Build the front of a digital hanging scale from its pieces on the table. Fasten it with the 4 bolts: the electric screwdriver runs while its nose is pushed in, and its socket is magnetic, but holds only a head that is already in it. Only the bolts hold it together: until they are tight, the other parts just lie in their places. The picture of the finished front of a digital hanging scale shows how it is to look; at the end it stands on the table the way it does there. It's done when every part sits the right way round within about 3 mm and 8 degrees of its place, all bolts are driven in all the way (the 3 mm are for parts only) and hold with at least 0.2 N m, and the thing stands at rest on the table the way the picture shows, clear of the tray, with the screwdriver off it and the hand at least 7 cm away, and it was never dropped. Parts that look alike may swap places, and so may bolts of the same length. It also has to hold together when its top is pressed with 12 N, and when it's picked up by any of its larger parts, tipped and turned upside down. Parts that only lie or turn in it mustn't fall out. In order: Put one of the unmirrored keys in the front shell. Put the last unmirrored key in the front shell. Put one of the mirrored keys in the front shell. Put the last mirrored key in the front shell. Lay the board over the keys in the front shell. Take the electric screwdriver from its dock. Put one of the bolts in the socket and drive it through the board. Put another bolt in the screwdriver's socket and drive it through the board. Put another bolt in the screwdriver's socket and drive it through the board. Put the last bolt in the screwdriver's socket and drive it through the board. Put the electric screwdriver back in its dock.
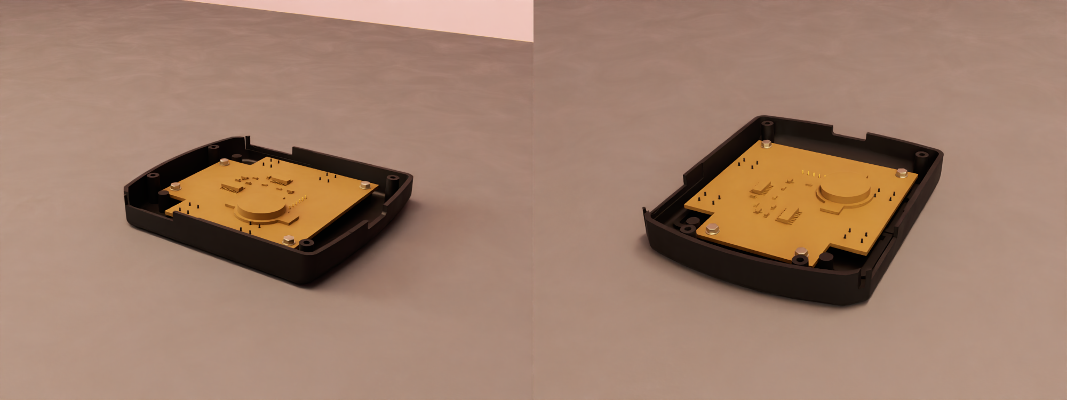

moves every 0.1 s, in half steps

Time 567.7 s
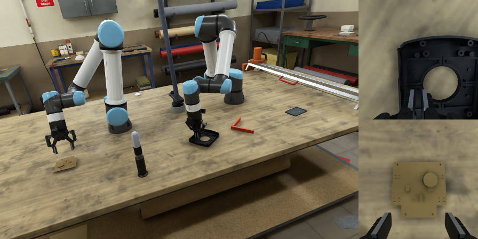C526 R338656500512593464405500468073 L513664528508600501581494441008

hold
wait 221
R500506500
R498516499
R498526499
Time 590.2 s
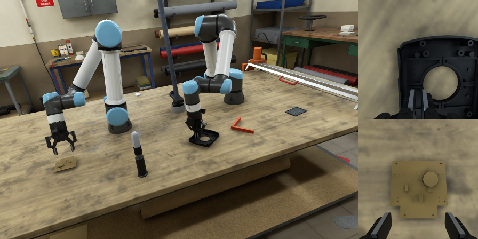C526 R338657500512593464405500468073 L513664528508600501581494441008

R498532499502500501500
R498532499
R501528498
R501520498
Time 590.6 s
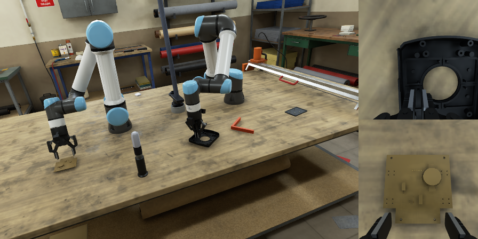C526 R338665500512593465405500468073 L513664528508600501581494441008

R500512500
hold
R500502500
hold
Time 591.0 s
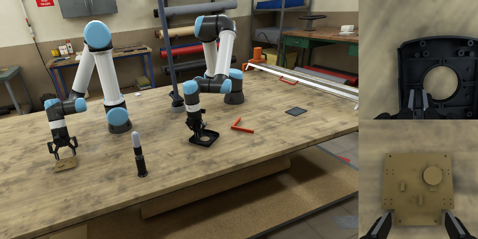C526 R338666500512593465405500468073 L513664528508600501581494441008

hold
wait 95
R500500500500500500484
hold
hold
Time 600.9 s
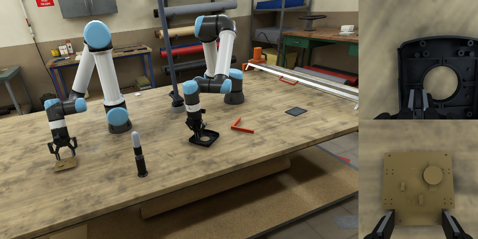C526 R338666500512593465405500468065 L513664528508600501581494441008

hold
hold
R500500500500500500491
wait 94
R500498500
R500494500
R500488500
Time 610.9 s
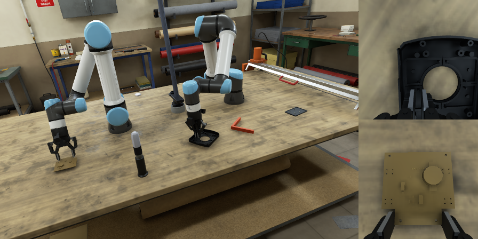C526 R338665500512593465405500468064 L513664528508600501581494441008

R500486500
R500486500
hold
hold
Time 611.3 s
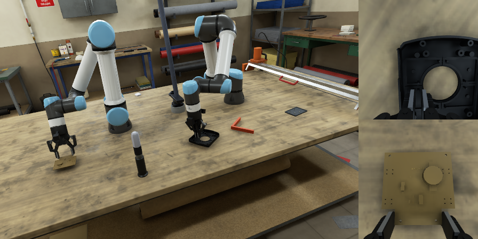C526 R338663500512593465405500468064 L513664528508600501581494441008

hold
hold
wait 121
R500494500 L500496500
R500484500 L500486500
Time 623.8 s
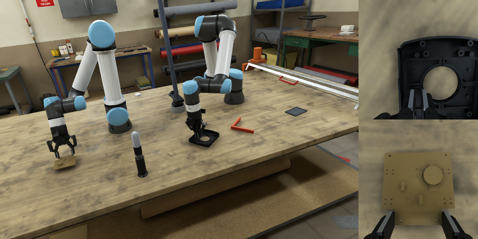C526 R338662500512593465405500468064 L513664528508600501581494441008

R503470499500498500500 L504470501
R509462499499494502500 L508454502
R520466496498486506500 L525456508500492500500
R533480495497476510500 L549470517498480499500
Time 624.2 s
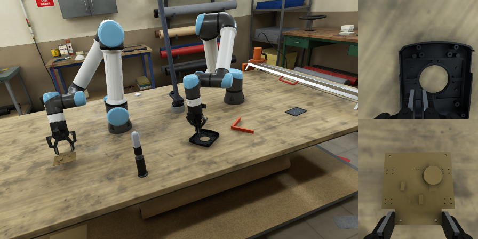C526 R339656500512593465406498465064 L514657528508600501581494442008

R542494494496470511500 L570488526498470499500
R546498493496466513500 L578496531497466501500
R548500494497466516500 L584498534499464502500
R549498496497466516500 L588496533500462500500
